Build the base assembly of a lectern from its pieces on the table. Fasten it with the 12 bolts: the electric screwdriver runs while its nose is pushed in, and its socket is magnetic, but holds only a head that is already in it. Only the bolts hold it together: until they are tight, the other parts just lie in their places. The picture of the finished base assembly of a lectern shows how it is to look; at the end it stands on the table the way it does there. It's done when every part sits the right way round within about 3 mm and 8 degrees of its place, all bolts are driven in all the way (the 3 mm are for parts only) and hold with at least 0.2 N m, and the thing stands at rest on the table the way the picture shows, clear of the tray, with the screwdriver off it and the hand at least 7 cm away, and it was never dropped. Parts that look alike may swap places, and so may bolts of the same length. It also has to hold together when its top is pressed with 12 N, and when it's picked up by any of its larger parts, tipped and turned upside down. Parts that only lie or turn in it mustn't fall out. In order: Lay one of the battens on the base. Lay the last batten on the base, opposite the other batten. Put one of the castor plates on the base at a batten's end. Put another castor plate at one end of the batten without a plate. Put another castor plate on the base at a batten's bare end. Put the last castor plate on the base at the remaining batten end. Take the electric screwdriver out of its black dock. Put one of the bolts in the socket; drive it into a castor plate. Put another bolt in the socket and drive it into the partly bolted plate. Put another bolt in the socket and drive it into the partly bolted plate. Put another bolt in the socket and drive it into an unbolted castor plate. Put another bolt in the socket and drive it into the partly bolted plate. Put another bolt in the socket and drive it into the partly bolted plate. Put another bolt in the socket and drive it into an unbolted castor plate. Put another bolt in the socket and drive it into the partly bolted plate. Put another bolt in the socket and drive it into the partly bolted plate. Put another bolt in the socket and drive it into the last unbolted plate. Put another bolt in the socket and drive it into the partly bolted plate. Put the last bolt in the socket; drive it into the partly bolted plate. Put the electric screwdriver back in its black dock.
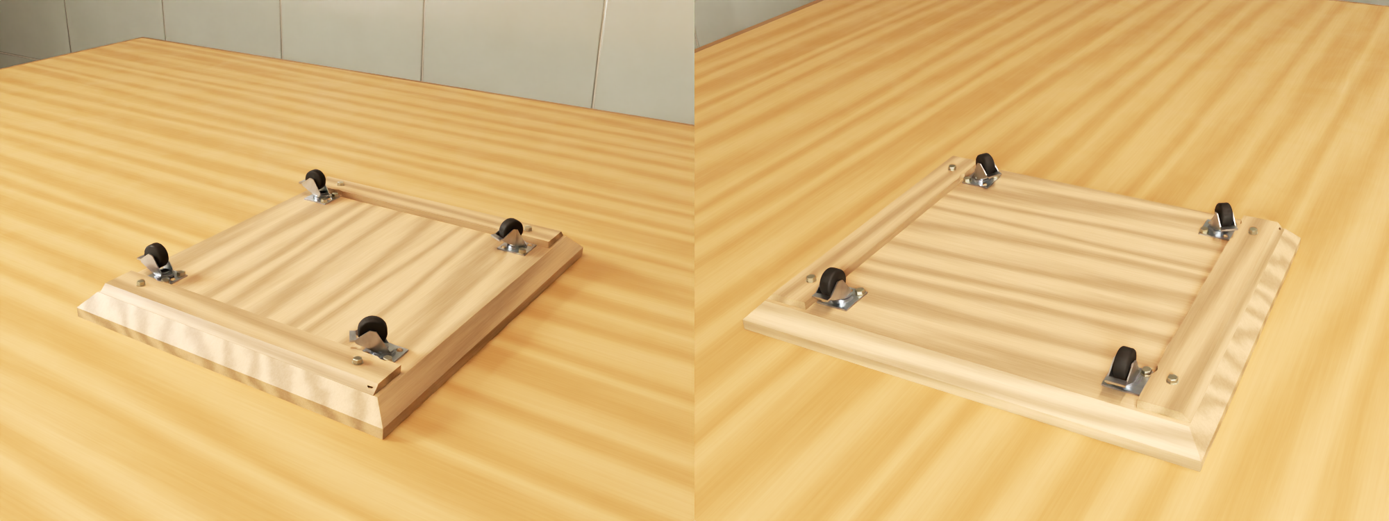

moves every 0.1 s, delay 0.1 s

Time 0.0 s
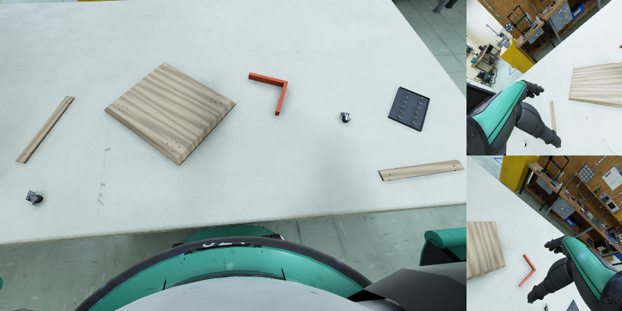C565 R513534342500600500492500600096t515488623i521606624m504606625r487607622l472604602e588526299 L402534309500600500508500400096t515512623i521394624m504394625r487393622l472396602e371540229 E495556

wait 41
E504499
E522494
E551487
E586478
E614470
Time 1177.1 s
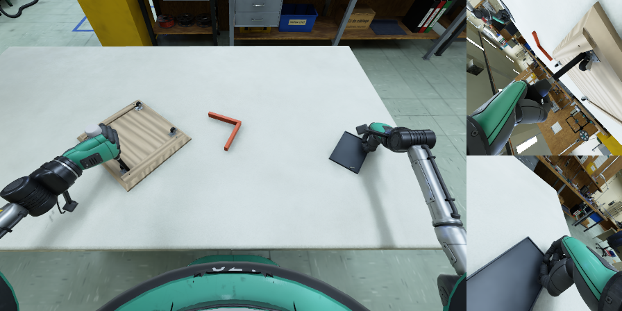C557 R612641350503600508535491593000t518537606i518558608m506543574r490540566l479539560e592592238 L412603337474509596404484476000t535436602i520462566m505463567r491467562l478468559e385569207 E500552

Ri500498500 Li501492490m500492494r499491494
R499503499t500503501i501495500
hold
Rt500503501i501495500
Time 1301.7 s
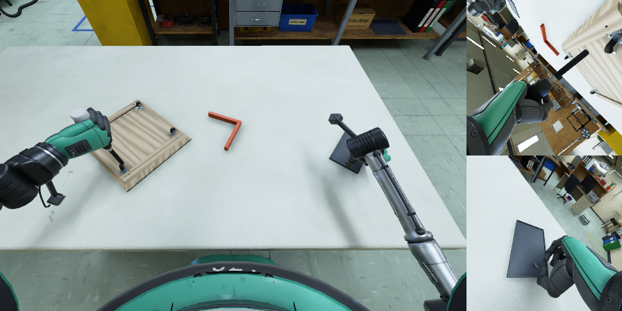C557 R595635330503600501589497546002t517534606i519560608m506543574r490540566l479539559e586595234 L413590337473509596405484475000t535436602i520461566m505463567r491467562l478468559e380560207 E500552

R499508502 Lm500492494
R500506501500500502500
R499504500
R500503500
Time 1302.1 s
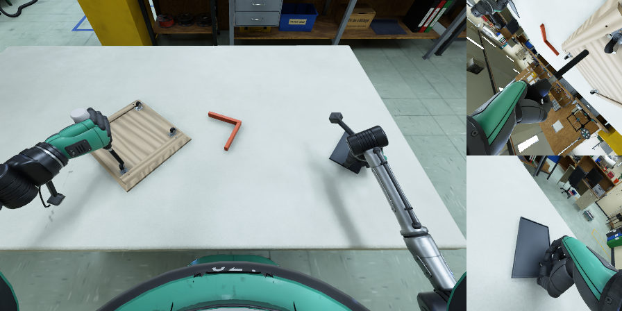C557 R594639331499600499589502546002t517534606i519560608m506543574r490540566l479539559e585596235 L413590337473509596405484475000t535436602i520461566m506463567r491467562l478468559e380560207 E500552

hold
Ll500492490
hold
hold
hold
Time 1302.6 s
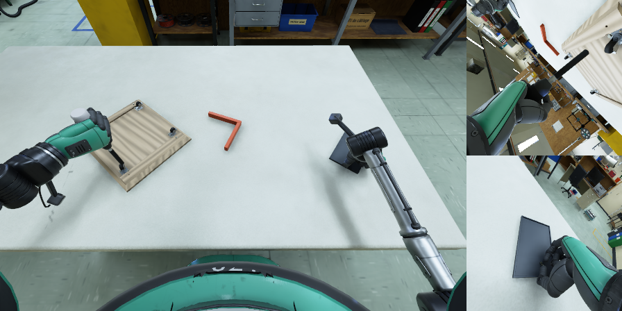C557 R594639331499600499589502546002t517534606i519560608m506543574r490540566l479539559e585596235 L413590337473509596405484475000t535436602i520461566m506463567r491467562l478468559e380560207 E500552

hold
R500500500
R500501500
R500502500 Lr500492493
R500503499
Ll500492489
R500502500t500503500i500498500
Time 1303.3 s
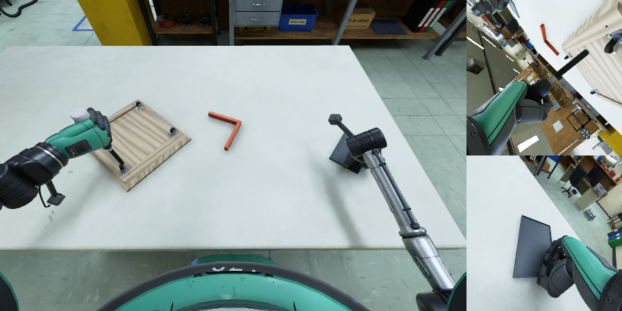C557 R594640331499600499589502546002t517535606i519560608m506543574r490540566l479539559e585596235 L413590337473509596405484475000t535436602i520461566m506463567r491467562l478468559e380560207 E500552

Rt500505500i500495500
hold
Ri500496500 Lr499492494
R500502499i500496500
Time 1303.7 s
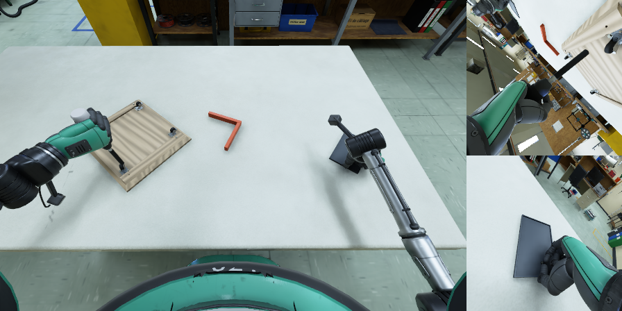C557 R594640331499600499589501546000t517539606i519555607m506543574r490540566l479539559e585596235 L413590337473509596405484475000t535436602i520461566m506463566r491467562l478468559e380560207 E500552

Rt500502500i500496500 Lm500492495
Rt500503501i500497501
Rt500501499i500499500 Lr498492494
R500503500t501503497i501498498m500500498r500501498l500501498
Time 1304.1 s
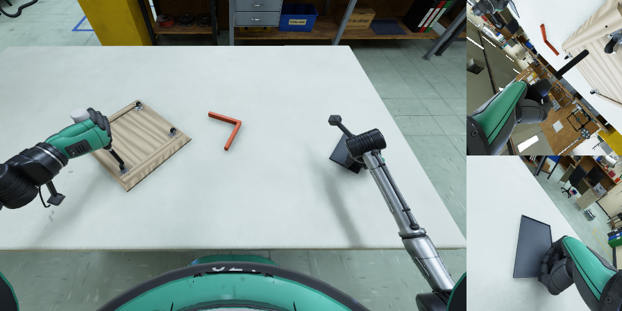C557 R594640331499600500589501546000t517540607i519553608m506543574r490540566l479539559e585596235 L413590337473509596405484475000t535436602i520461566m506463567r491467562l478468559e380560207 E500552

R502503501t501505496i501495497m500500497r500500497l501500497
R503502502i501496498m500500497l501501497
R505501502m500500497r500500497l501501497 Lm499492495
R506502502500500499500m500500497r500500497
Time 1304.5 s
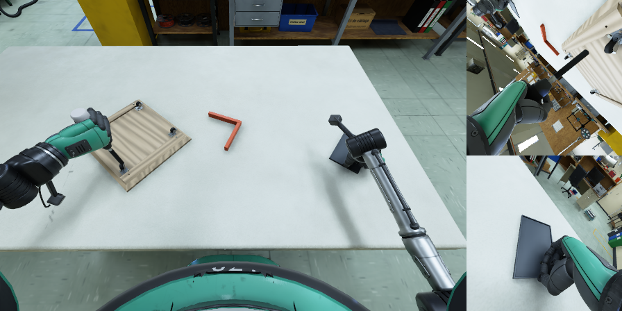C557 R595641332499600500589501546000t518539606i519553607m506544571r490540563l479539556e586596235 L413590337473509596405484475000t535436602i520461566m506463567r490467562l478468559e380560207 E500552

R506502502501500498500t500503498i500498499m500500497r500500497l500500498
R505502502501501497500m500500497r500501497l500500498
R505502502501501496500r499501499l500501499 Lr500491494
R505502502501500496500i500498500r499502499
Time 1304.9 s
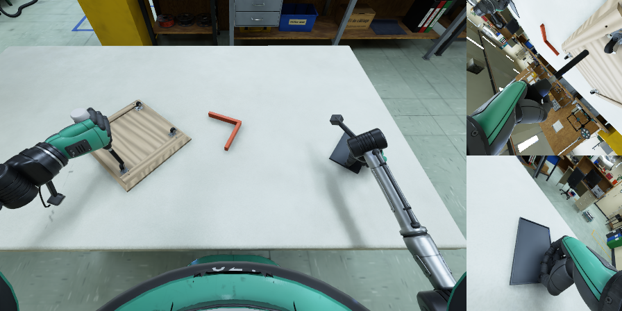C557 R597641333502600501589498545000t518539606i519553606m506544567r491541559l479540554e586596236 L413590337473509596405484475000t535436602i520461566m505463567r490467562l478468559e380560207 E500552

R505502502502500497500t500503499
R505502502502500497500r500501500
Rt500504499i500498499
R502503500i500497498 Lm500492494
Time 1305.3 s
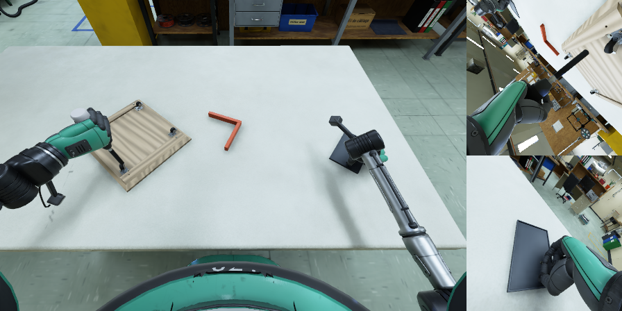C557 R599641334507600504589492545000t518539605i519553607m507544566r490542559l479541554e586596236 L413590337473509596405484475000t535436602i520461566m505463567r491466562l478468559e380560207 E500552

Rt501505498i501496498m500501499r500500499l500500499
Rm500501498r500501498
Rm500501498l500500498 Lr498492493
Rt500502500i500498499l500500499
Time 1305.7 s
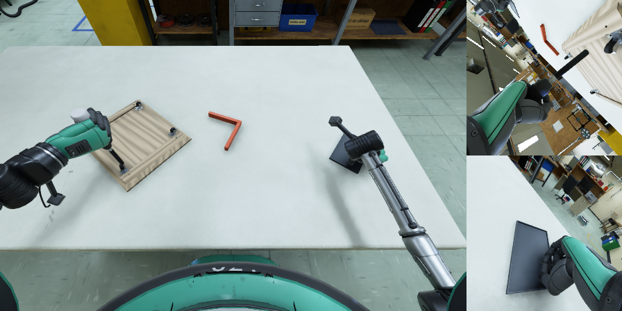C557 R599641334507600504589492545000t518540605i519553607m507545565r490542558l478541553e586596236 L413590337473509596405484475000t535436602i520461566m505463567r491466562l478468559e380560207 E500552

Rm500500501r500500501l500500501e446521497
Rr500499501
Rt500501500l500500501
Rt500499500i500499500m500500499r500500499l500500499
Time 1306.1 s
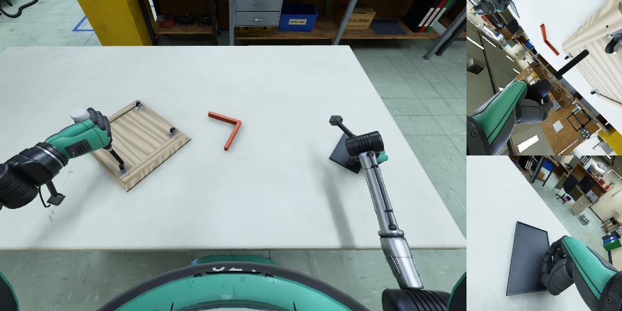C557 R599641334507600504589492545000t518540605i519554607m507545565r490542558l478541553e573601235 L413590337473509596405484475000t535436602i520461566m505463567r490467562l478468559e380560207 E500552

Ri501500500r500501499
Rt500498500i500501500 Ll501492489
R500502499t500497500i500503500 Lr499491494
hold
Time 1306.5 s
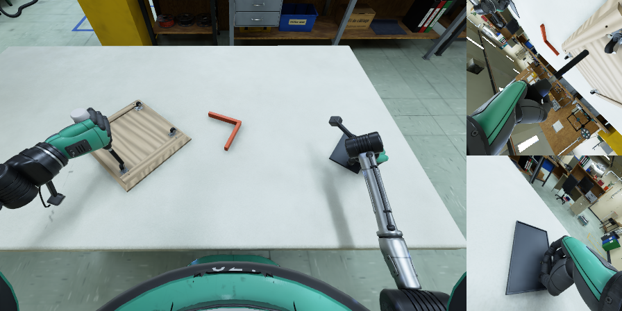C557 R599641334507600504589492545000t518539604i519554606m507545564r490543557l478541552e572601235 L413590337473509596405484475000t535436602i520461566m505463567r490467562l478468559e380560207 E500552

Rt500497501i499503501
Rt500497501
Rt500497502
R500501500t500497502i500502501 Lm500492495
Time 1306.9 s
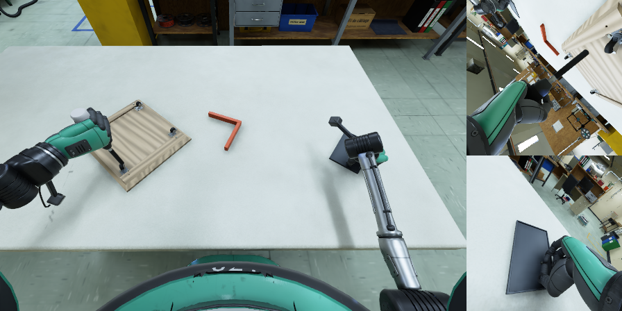C557 R599641334507600504589492545000t518538604i519556606m507545564r490543557l478541552e572601235 L413590337473509596405484475000t535436602i520461566m505463567r490467562l478468559e380560207 E500552

R500501501t500497502 Lr500492493l500492489
R499502502t500497502i500502501
Rt500498502m500499510r500497509l501498507
Rt501502501i500498500m500499509r500498508
Rt501504499i500496498m500500504r500499503l501499503
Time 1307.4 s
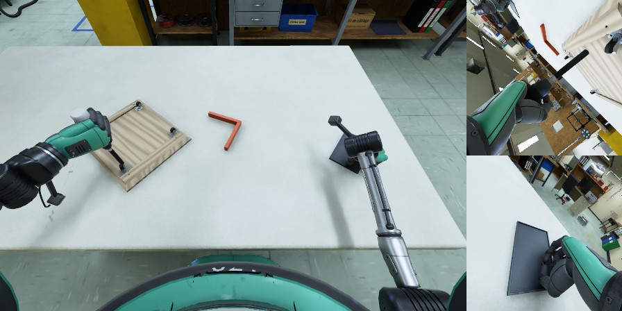C557 R599641335507600504589492545000t517537605i519558607m507543570r490541562l478540556e572601236 L413590337473509596405484475000t535436602i520461566m506463567r491467562l478468559e380560207 E500552

Rt501505499i501495498m500500497r500500497l501501498
Ri501496498r500500497
Rm500500497r500500497l500500498 Lr499491494
Rt500503499i500497499m500500497r500500497l500500498
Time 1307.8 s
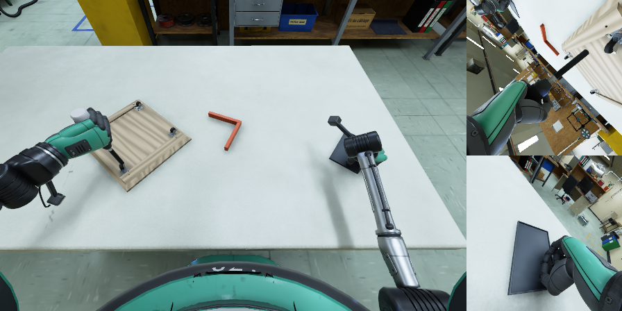C557 R599641335507600504589492545000t518540604i519554606m507543569r490540562l479540556e572601236 L413590337473509596405484475000t535436602i520461566m506463567r491467562l478468559e380560207 E500552

R501502500m500500497l500500498
Ri500496499m500500497r500501497l500501498 Lr498492494
R501503499t500502500i500497500m500500497l500501498
Rt500500501i500499500m500501499
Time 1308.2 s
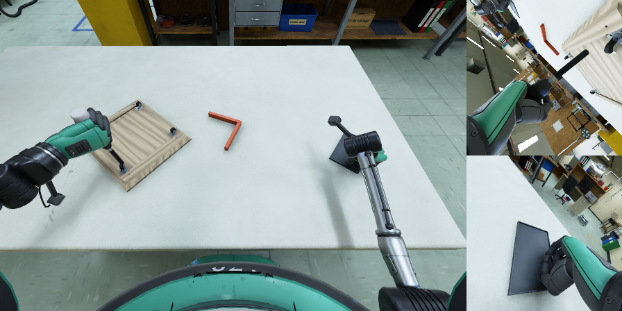C557 R599641335507600504589492545000t518541604i519554606m507544565r490541558l479540553e572601236 L413590337473509596405484475000t535436602i520461566m506463567r491467562l478468559e380560207 E500552

R500503499m500501501r499501500l500501500
Rr499501501l500500501
Rm500500502 Lm500492494
Rt500502500i500498500r500500501
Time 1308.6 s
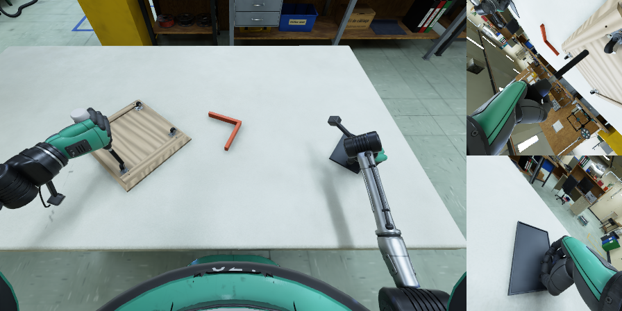C557 R599641335507600504589492545000t518540604i519554606m507544566r490542558l478541553e572601236 L413590337473509596405484475000t535436602i520461566m506463567r490467562l478468559e380560207 E500552

Ri501497499m499500500
Rt501502500m500500499r500500499l500500499
Ri500498499l501500500e450509505 Lr499492493
R501502499t501501500m500500501r500500501
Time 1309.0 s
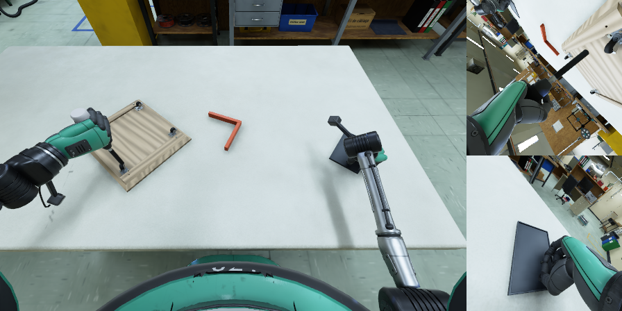C557 R599641335507600504589492545000t518541604i519554606m507544566r490542558l478541553e564602237 L413590337473509596405484475000t535436602i520461566m506463567r490467562l478468559e379560207 E500552

R498500498r500500501
R500496499t500502500i500497499l500500501e507499498
R501493500t500501500e511499499
R502492500t500502499e511499499 Lr500491494
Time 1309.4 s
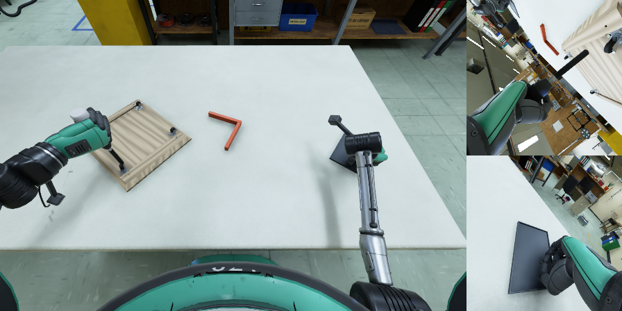C557 R599639334507600503589492545000t518541605i519554607m506544567r490542559l479541554e562603237 L413590337473509596405484475000t535436602i520461566m506463566r490467562l478468559e379559207 E500552

R500494500t500503499i501496499m500500499r500500499l500500499
Rt500504498i501496498m500500498
Rt500505498i501495498m500501497r500501498l500500498
Rr500501498l500501498 Lm499492495
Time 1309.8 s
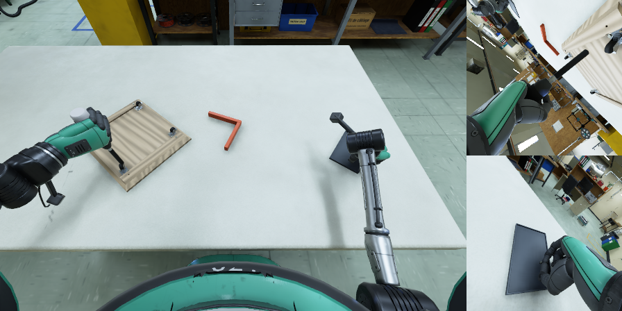C557 R599638334507600504589492545000t518541605i519553607m506544565r490542558l478541552e564602237 L413590337473509596405484475000t535436602i520461566m506463567r491467562l478468559e380559207 E500552

hold
Rm500500499 Lr499492494
Ri501495497
Rr500501499
Li501493490
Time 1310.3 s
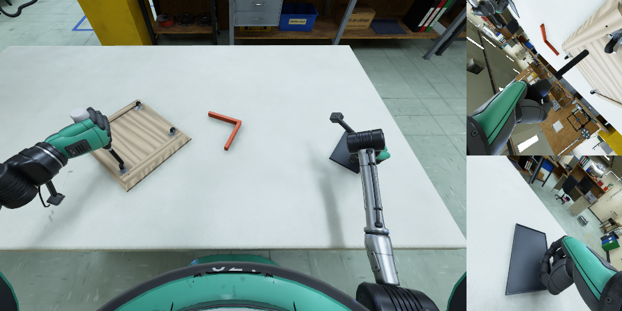C557 R599638335507600504589492545000t518541606i519553607m506545563r490543556l478542551e564602237 L413590337473509596405484475000t535436602i520461566m505463567r491467562l478468559e379559207 E500552

Lr498492493
R500498500 L500493500
R501495500e508498500 L500485500
R501490501e515497500 L505477500500501498500
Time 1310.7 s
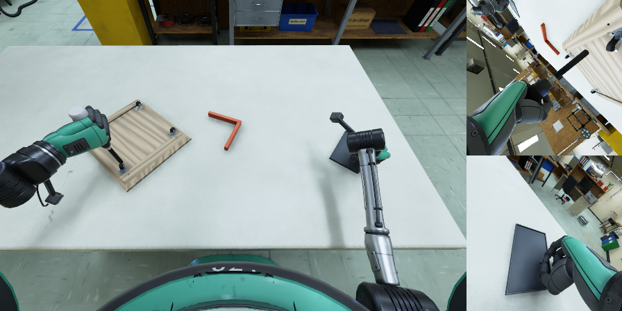C557 R599637335507600503589492545000t518541606i519553607m506545563r490543556l478542551e565602237 L413587337473509596405484475000t535436602i520461566m505463567r490467562l478468559e378557207 E500552

R500485500500499500500e518496500 L514470500501503496500i500493490
R494483499502496503500 L525475502501505494500m500492494
R488484498504493506500e507499490 L536486503502507492500
R482487498506490509500 L541493504503508490500r499491494
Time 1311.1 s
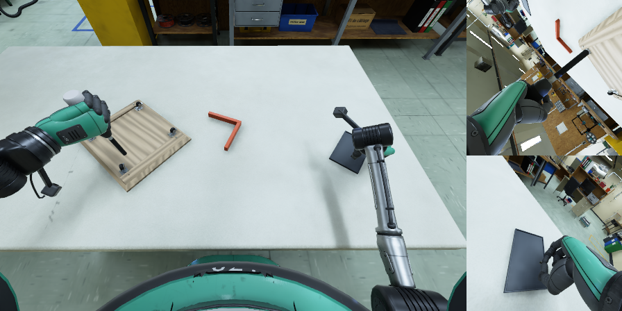C557 R596631335503600507587494550000t518541606i519553607m506545563r490543556l478542551e570601235 L423578338481509598402492481000t535436602i520461566m505463567r490467562l478468559e376555211 E500552

R478489497506488511500 L542494504504509490500
R477491497507487512500 L542495503504510490500
R477491498508486512500 L542496502503510490500
R477492498508486512500e509497482 L542496503503509490500
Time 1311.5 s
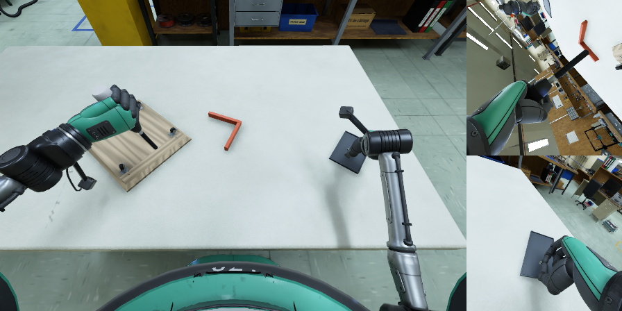C557 R585626334484597516576502565000t518541606i519553607m506545563r490543556l478542551e570601227 L442576339494505600400508494000t535436602i520461566m505463566r490467562l478468559e381567216 E500552

R476492497508486512500 L543497504503509489500
R476493497507486512500 L543497505503510489500
R476493497507486512500 L543496505503510490500r500492494
R476493498508486512500 L543496505503510490500m500492495
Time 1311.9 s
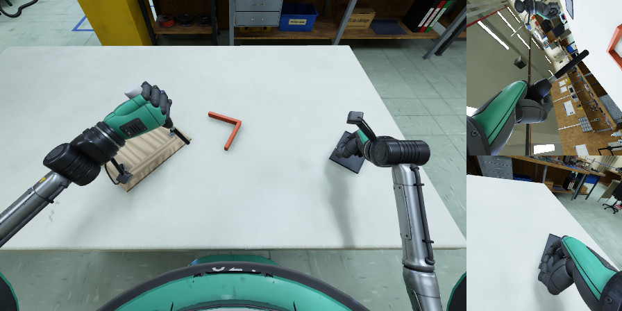C557 R574623333464591521560506580000t518541606i519553607m506545563r490543556l478542551e573600221 L461574342508500600403523508000t535436602i520461566m505463566r491467562l478468559e389580224 E500552

R476493498508487512500 L544497505503510490500
R477494498507487512500 L544497504503509490500
R477493499508486512500 L543496503502509490500
R477493499508486512500t501505497 L542496502502510490500
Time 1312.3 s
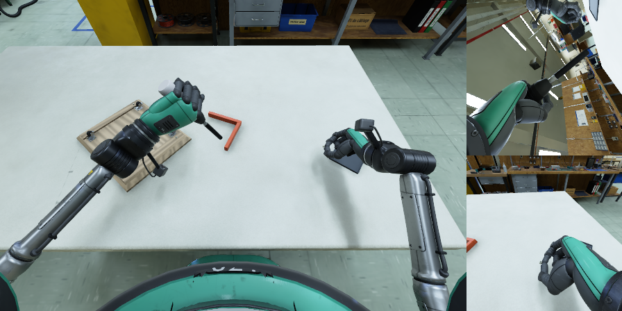C557 R563620333445581521541504591000t518541606i519553607m506545563r490543556l478542551e575599217 L479573343520493598409536521000t535436602i520461566m506463567r491467562l478468559e400590232 E500552

R476493498507486512500 L542497501503510490500
R475493498507486512500 L544497502503510489500r499492494
R475494498508486513500 L545496503503509490500
R475492499508486512500 L542496504503508491500
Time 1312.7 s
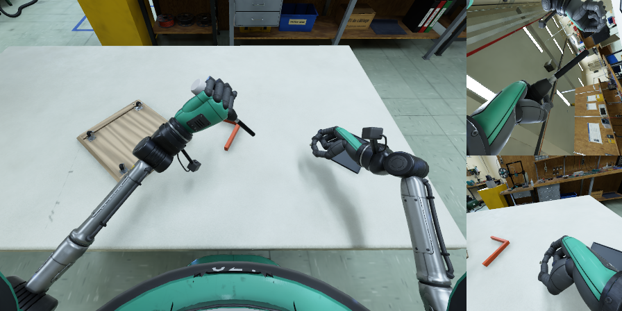C557 R551616332428567516521499598000t518541606i519553607m506545563r490543556l478542551e577598216 L498572344531484594420548535000t535436602i520461566m506463567r491467562l478468559e416598239 E500552

R475490500507487511500 L538498503502508492500
R478490500505490509500 L529502502501506494500
R483491499503494506500 L518506501r498492494
R487492499502497503500 L511507500
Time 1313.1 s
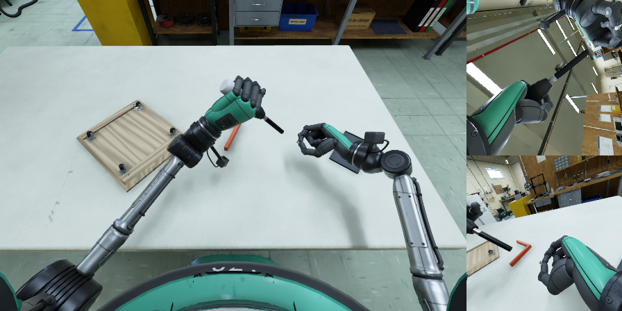C557 R541612331418556509507493600000t518541606i519553607m506545563r490543556l478542551e576599219 L511572345536478591427554542000t535436602i520461566m506463567r491467562l478468559e427601244 E500552

R490492499 L509508499
R493494500 L508507500
R495495500 L506506500
R497496501 L504503500
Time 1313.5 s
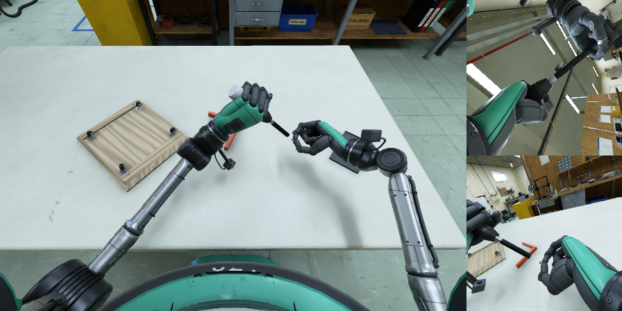C557 R538609331417555509506492600000t518541606i519553607m506545563r490543556l478542551e576599219 L515575345537478591427554542000t535436602i520461566m506463567r490467562l478468559e430601244 E500552

hold
hold
Lr499492494
hold
hold
hold
hold
Lr500491494
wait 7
Lr498492493
L500502501496497500500
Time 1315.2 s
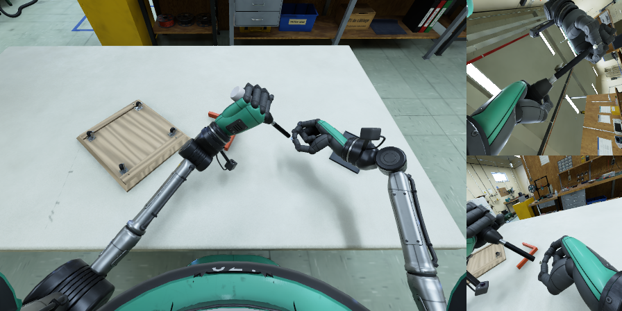C557 R538609331417555509506492600000t518541606i519553607m506545563r490543556l478542551e576599220 L515576345537479591427554542000t535436602i520461566m506463567r491466562l478468559e431601244 E500552

L500506503492492500500
L500508502490490500500
R500499499 L500507500490491500500
L501505500493494500500
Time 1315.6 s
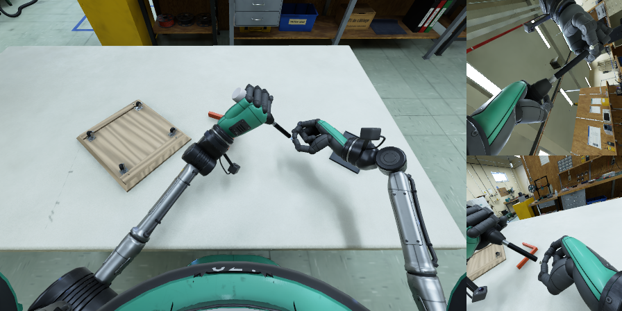C557 R538609331417555509506492600000t518541606i519553607m506545563r490543556l478542551e576599220 L515579347527489596423558528000t535436602i520461566m506463567r490467562l478468559e435603238 E500552

L502503500
L502503500r499491494
L503502500
L504498500504505500500i500493490
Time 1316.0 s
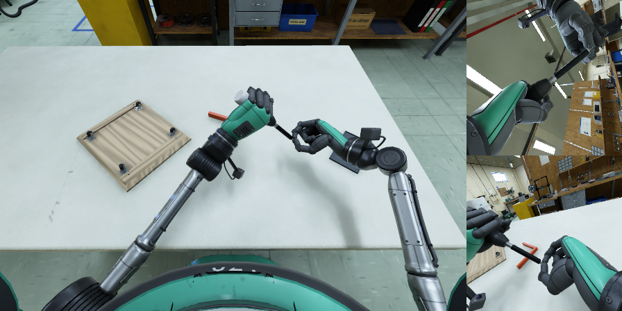C557 R538609331417555509506492600000t518541606i519553607m506545563r490543556l478542551e576599220 L515581347523492597422559523000t535436602i520461566m506463567r490467562l478468559e437603237 E500552

L505495499510510500500
L505494498513512500500
L505494497513513500500
L505494497513513500500
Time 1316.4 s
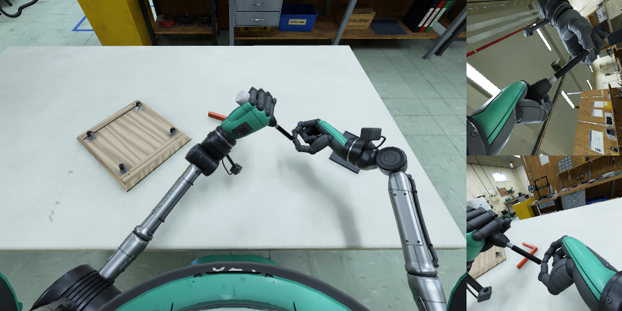C557 R538609331417555509506492600000t518541606i519553607m506545563r490543556l478542551e576599220 L518579346537479591427554542000t535436602i520461566m506463567r490467562l478468559e433601245 E500552

L505494496513513500500
L506495496513513500500
Ri500496498 L505495496513513500500
L505495495513513500500
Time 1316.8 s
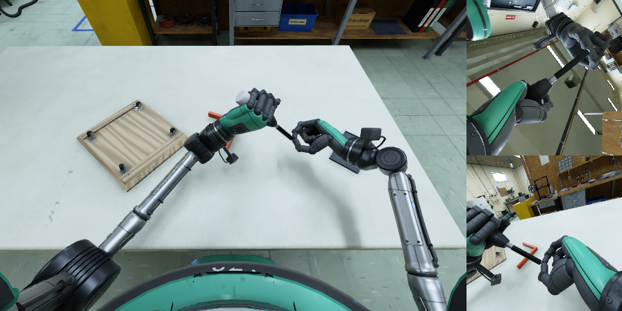C557 R538609331417555509506492600000t518541606i519553607m506545563r490543556l478542551e576599220 L521576343553462576438543565000t535436602i520461566m506463567r490467562l478468559e432598255 E500552

L505495495513513499500
L505495494512514499500
L504495494512514500500
L504495493513513500500r500491494
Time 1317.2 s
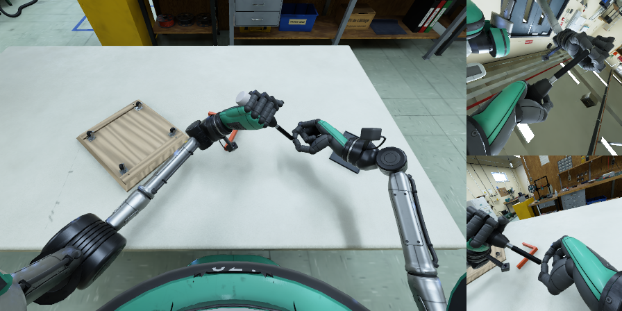C557 R538609331417555509506492600000t517541606i519553607m506545563r490543556l478542551e576599220 L523574340566448555453528584000t535436602i520461566m506463567r490467562l478468559e435594266 E500552

L504496493513513500500
L504496493512513500500l500492490
L503497493512513500500
L503498492512513500500
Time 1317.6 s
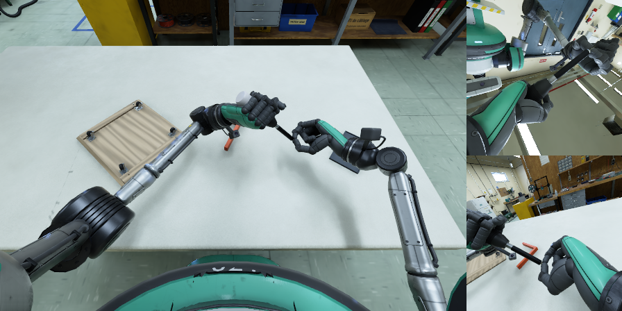C557 R538609331417555509506492600000t517541606i519553607m506545563r490543556l478542551e576599220 L524572336574440530470510595000t535436602i520461566m506463567r491466562l478468559e439587276 E500552

Rt502506497 L502498493511512500500m499492494r499492494
L502498497503504500500
L501499503493494500500
L499500506487488500500
